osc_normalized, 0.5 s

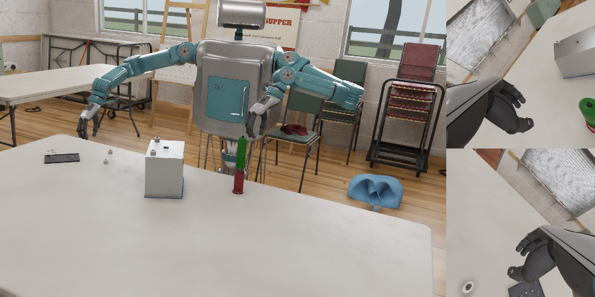R 476 -477 903, 0 1 -100, 100 -1 0, 36, tips 15 22 124, 21 72 126, 5 73 126. L 434 261 1047, -1 0 -100, -94 34 1, 35, tips 15 -22 125, 21 -72 126, 4 -71 126. Base. Camera 1733 722 1459, -86 -39 -33, -43 90 7

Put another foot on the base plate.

[-0.266, 0.155, -0.284, -0.024, -0.011, 0.408, 0.26, 0.000, 0.000, 0.000, 0.000, 0.000, 0.000, 0.000, 0.000, 0.000, 0.000, 0.000, 0.000, 0.000, 0.000, 0.000, 0.28, 0.000, 0.000, 0.000, 0.000, 0.000, 0.000, 0.000, 0.000, 0.000, 0.000, 0.000, 0.000]
